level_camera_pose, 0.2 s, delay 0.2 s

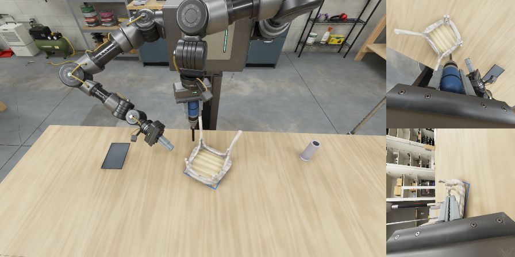R -110 613 451, 75 32 -58, -46 88 -11, 2. L -9 415 450, -1 100 1, -97 -1 -24, 35. Base. Camera 713, -1 74 67, 100 2 0
R472653363575532442454588489002 L498604363499600501403499476035 B500500500

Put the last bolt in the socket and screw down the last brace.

R487651362579506439444548433000 L498603363499600501403499476000
